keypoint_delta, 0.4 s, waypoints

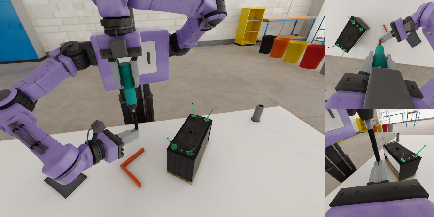R -110 353 372, 66 23 71, 73 0 -68, 2. L -102 166 380, 1 100 0, -99 0 -10, 37. Base. Camera 1334, -2 56 83, 100 4 0

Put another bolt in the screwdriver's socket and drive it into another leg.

R500500500503500497497500503 L501499500535500503463500498 B500500500
